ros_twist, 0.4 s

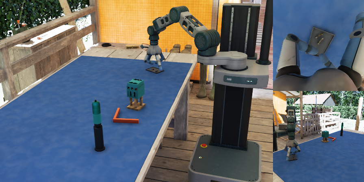R -174 -563 36, 0 1 -100, -60 80 1, 11, tips 0 -15 127, 124 0 138, 0 14 127, -124 0 138. Base. Camera 1994 89 823, -86 -32 -40, -33 94 -3

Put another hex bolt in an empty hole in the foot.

twist: {linear: {x: -0.001, y: -0.015, z: -0.065}, angular: {x: -0.01, y: 0.01, z: 0.03}}
gripper: {position: 0.011}
thumb: {thumb_x: 0.000, thumb_y: 0.000, thumb_z: 0.000}
index: {index_x: 0.000, index_y: 0.000, index_z: 0.000}
middle: {middle_x: 0.000, middle_y: 0.000, middle_z: 0.000}
ring: {ring_x: 0.000, ring_y: 0.000, ring_z: 0.000}
cmd_vel: {linear: {x: 0.000, y: 0.000}, angular: {z: 0.000}}
